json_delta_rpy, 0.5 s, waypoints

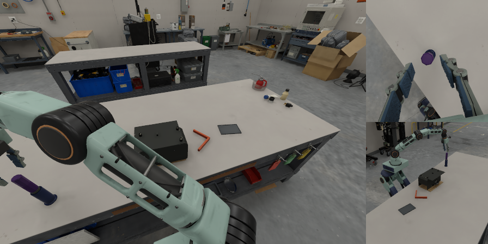R 431 597 252, 9 24 -97, 94 -34 0, 56. Base. Camera 0 107 691, 72 -25 -65, -32 -95 0

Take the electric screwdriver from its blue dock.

{"arm": {"position": {"x": 5.3, "y": 14.4, "z": -63.5}, "rotation": {"roll": 0.2, "pitch": 0.0, "yaw": -1.9}, "grip": 0.35}}
